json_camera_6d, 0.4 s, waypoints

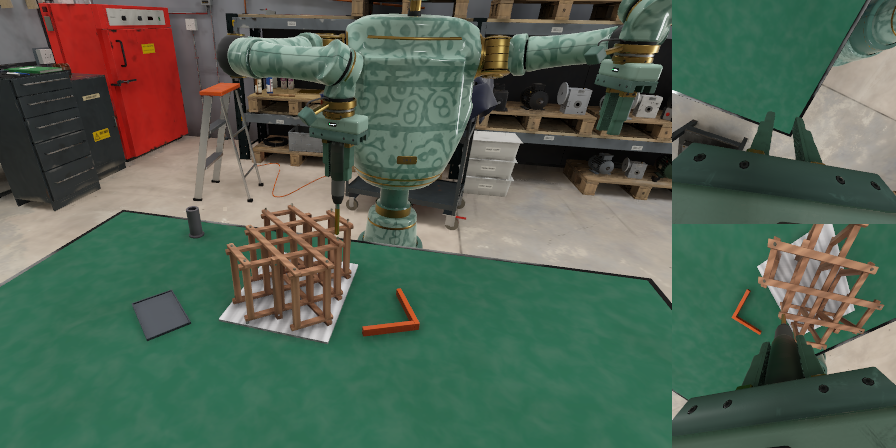R 5 -110 821, 0 87 49, -86 -25 44, 34. L 552 -197 783, -2 89 47, 3 -46 89, 26. Base. Camera 628, 2 -88 -47
{"right": {"position": [0.005, -0.110, 0.821], "rotation": [-0.504, 0.420, -0.755, -0.864, -0.249, 0.438], "gripper": 0.034}, "left": {"position": [0.552, -0.197, 0.783], "rotation": [-0.999, -0.028, 0.020, 0.031, -0.465, 0.885], "gripper": 0.026}, "base": [0.000, 0.000, 0.000]}

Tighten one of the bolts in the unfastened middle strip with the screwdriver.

{"right": {"position": [0.004, -0.110, 0.818], "rotation": [-0.504, 0.418, -0.755, -0.863, -0.249, 0.438], "gripper": 0.024}, "left": {"position": [0.552, -0.197, 0.783], "rotation": [-0.999, -0.028, 0.020, 0.030, -0.464, 0.885], "gripper": 0.026}, "base": [0.000, 0.000, 0.000]}
